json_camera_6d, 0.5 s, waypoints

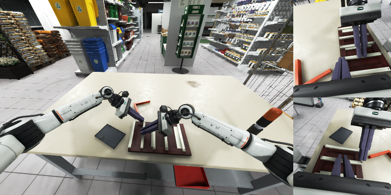R -19 186 543, -75 49 45, 6 -62 79, 9. L -31 135 605, 68 61 42, -6 61 -79, 1. Base. Head 4 38. Camera 519, 0 -79 -61
{"right": {"position": [-0.019, 0.186, 0.543], "rotation": [-0.662, -0.615, -0.428, 0.064, -0.616, 0.785], "gripper": 0.009}, "left": {"position": [-0.031, 0.135, 0.605], "rotation": [0.735, -0.508, -0.450, -0.059, 0.613, -0.788], "gripper": 0.001}, "base": [0.000, 0.000, 0.000], "head": [0.069, 0.662]}

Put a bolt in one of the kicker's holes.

{"right": {"position": [-0.018, 0.189, 0.545], "rotation": [-0.667, -0.613, -0.424, 0.064, -0.614, 0.787], "gripper": 0.009}, "left": {"position": [-0.211, 0.170, 0.535], "rotation": [0.980, -0.158, -0.121, -0.002, 0.600, -0.800], "gripper": 0.000}, "base": [0.000, 0.000, 0.000], "head": [0.070, 0.662]}
